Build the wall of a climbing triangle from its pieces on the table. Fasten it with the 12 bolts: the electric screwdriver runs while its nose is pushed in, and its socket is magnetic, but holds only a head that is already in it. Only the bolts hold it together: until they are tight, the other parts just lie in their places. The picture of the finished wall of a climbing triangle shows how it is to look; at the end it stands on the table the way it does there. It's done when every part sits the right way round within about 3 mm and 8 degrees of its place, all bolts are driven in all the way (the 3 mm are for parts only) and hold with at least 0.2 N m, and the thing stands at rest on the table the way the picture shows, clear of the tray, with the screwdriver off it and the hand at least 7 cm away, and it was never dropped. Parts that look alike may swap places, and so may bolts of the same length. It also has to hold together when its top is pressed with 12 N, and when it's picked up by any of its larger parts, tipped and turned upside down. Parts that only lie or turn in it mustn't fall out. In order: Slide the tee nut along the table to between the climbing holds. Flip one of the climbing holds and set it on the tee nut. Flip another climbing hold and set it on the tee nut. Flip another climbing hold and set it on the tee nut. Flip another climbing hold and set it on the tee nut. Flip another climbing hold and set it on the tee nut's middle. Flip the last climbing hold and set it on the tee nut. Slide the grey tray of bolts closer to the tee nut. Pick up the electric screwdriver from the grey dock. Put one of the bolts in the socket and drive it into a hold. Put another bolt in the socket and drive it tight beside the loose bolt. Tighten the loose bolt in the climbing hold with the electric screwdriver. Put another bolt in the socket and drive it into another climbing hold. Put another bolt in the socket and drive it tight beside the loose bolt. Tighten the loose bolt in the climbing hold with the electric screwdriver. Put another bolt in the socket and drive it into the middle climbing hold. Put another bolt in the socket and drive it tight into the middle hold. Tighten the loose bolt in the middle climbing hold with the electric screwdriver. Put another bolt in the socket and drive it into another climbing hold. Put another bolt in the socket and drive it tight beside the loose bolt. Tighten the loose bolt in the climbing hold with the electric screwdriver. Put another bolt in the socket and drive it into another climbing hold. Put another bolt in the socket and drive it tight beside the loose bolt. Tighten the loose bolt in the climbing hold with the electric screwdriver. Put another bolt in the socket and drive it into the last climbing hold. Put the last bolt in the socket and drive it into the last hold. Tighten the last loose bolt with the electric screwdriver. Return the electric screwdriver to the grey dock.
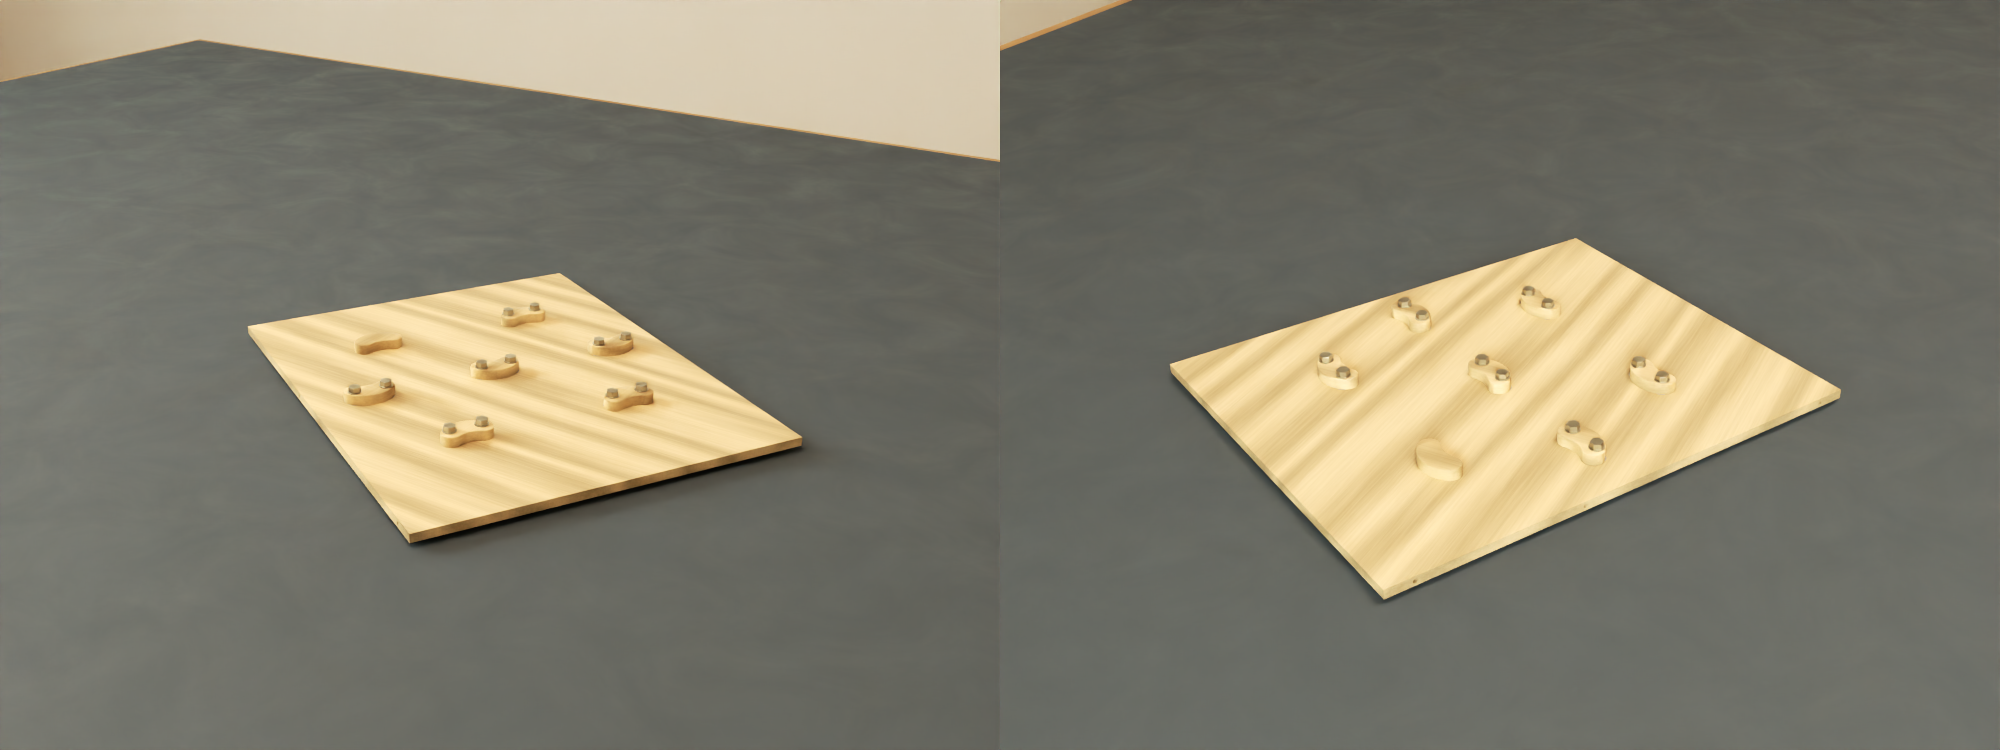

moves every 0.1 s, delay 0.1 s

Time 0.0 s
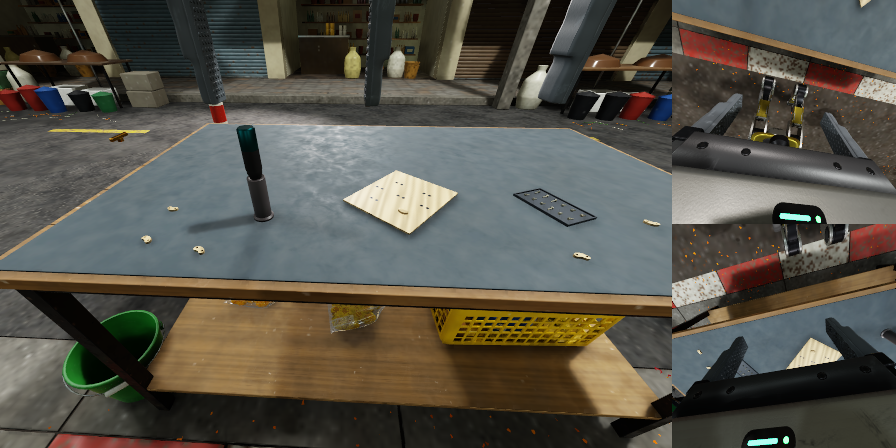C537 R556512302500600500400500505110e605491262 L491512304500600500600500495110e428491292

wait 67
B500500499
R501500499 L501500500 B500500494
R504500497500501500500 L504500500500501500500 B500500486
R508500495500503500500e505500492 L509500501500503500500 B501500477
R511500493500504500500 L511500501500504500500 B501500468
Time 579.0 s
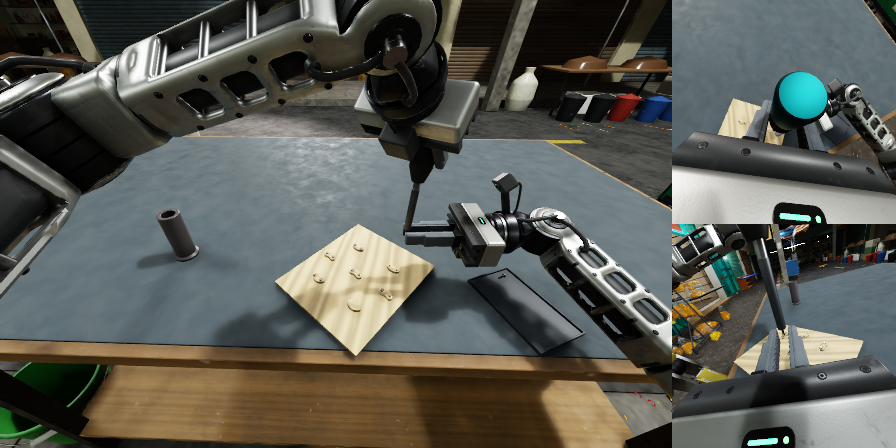C537 R526568334400506504504500600016e602580265 L529537337543571556579500439035e437519308

hold
hold
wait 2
L500495500
L500491499
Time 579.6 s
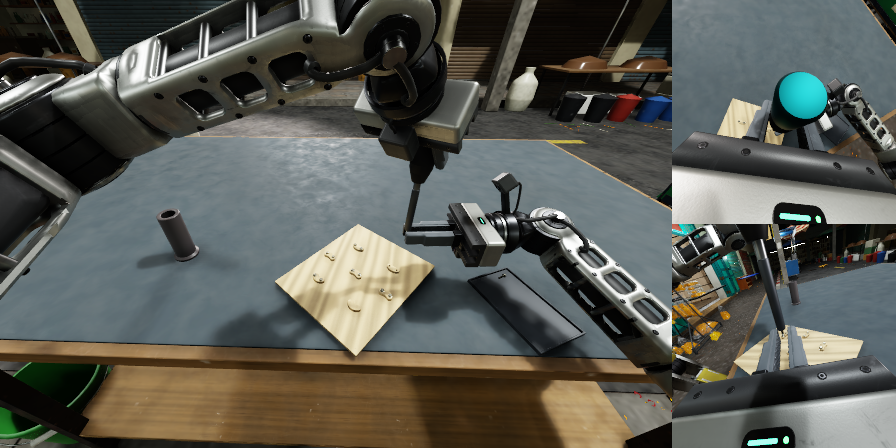C537 R526568334400506504504500600012e602580265 L529537337543571556580500439035e437520308

L500487499
L500486499
R504499499 L500489500
R509498499
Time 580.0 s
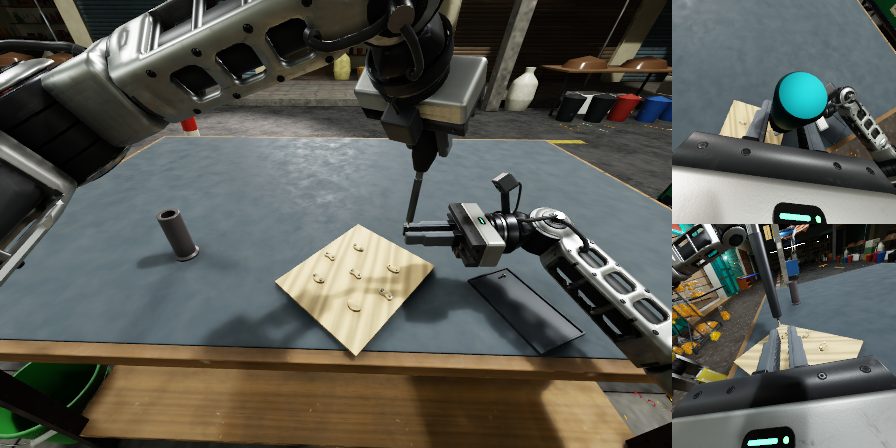C537 R526568334400506504504500600012e602580265 L529532337543571556579500439035e438517307

R517498499496500498500
R524498499490501495500
R525500499481502490500
R522504499473504486500
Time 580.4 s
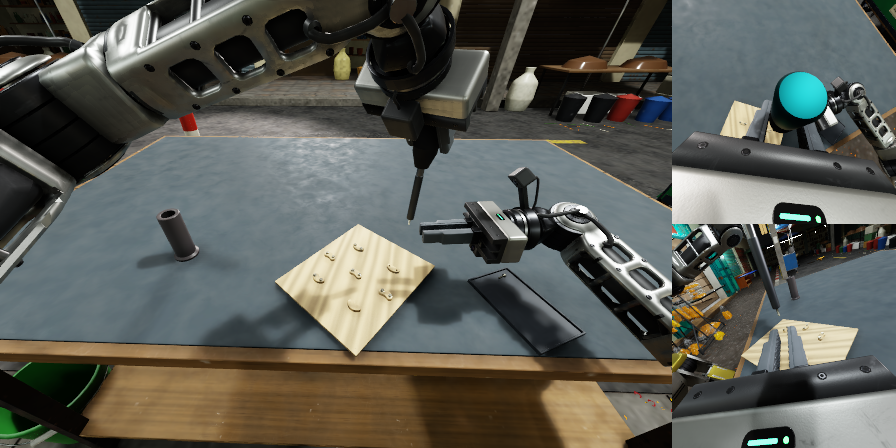C537 R535568334401512504505510599012e605577263 L530531337543571556579500439035e438516307

R519506500470507485500
R517507499469509484500
R515507499470510484500
R514507499471512484500
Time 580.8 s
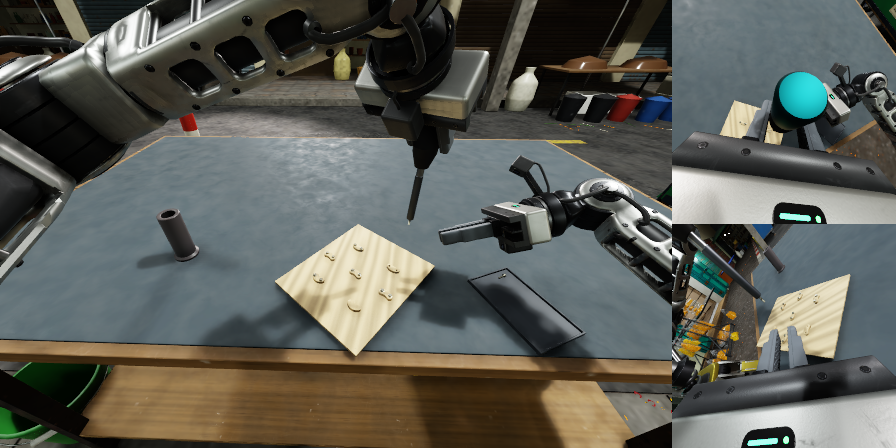C537 R543570334407536504522549584012e612566264 L529531337543571556580500439035e438517307

R515508499472515484500
R515507500472516484500
R516506500473518484500
R516506500475520484500
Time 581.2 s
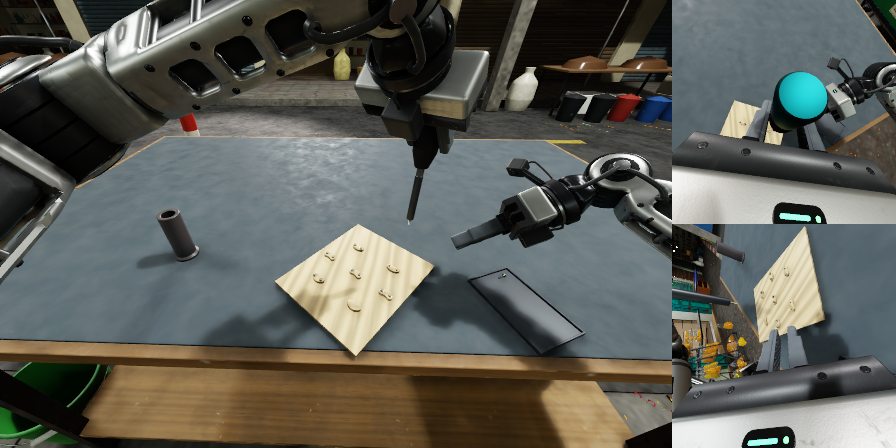C537 R549573334419559503552569551012e616558265 L529531337543571556580500439035e438517307

R516506500476521484500
R516506500477522484500 L500500500
R516506500479524483500 L500505500
R516506499481525483500 L500513500
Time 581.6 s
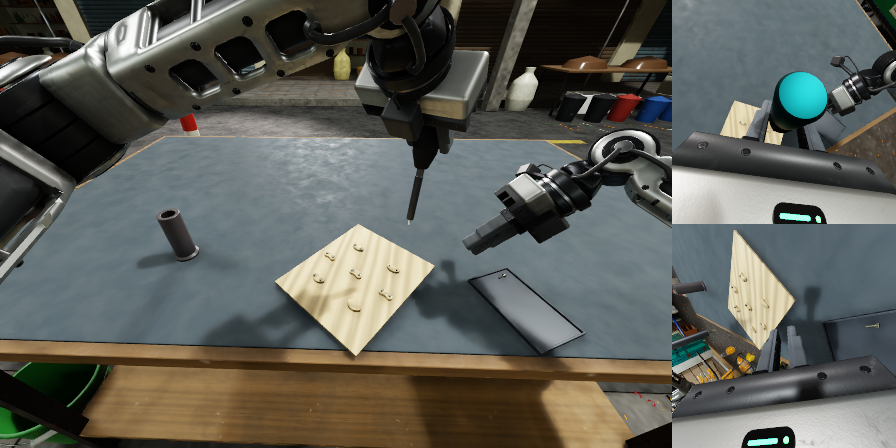C537 R556576334437578502578563506012e617551267 L530531337543571556580500439035e438517307

R516505500483526484500 L499525502
R517505500484527484500 L498536503
R517505499486528483500 L499541503
R517505499487529483500 L500540502
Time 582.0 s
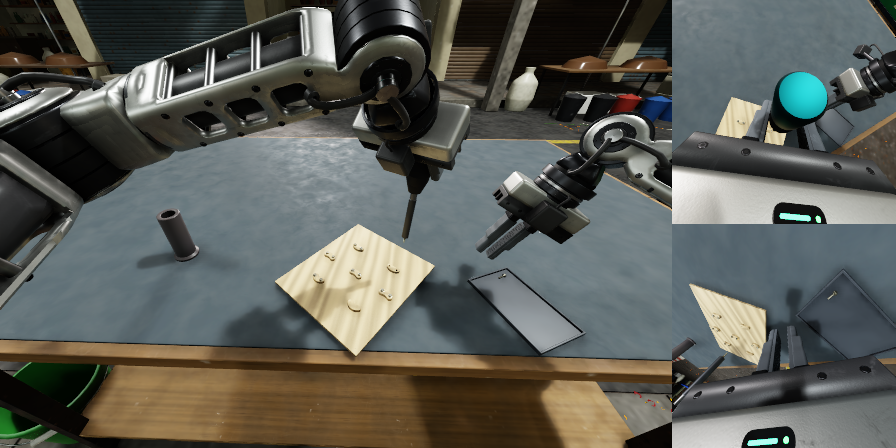C537 R563578334459591502584538461012e616547269 L529544338543571556580500439035e436522308

R517505499489530483500 L500533501
R518507500491530483500 L500525500
R518509500494530483500 L500516500
R517512499496530484500 L500509500
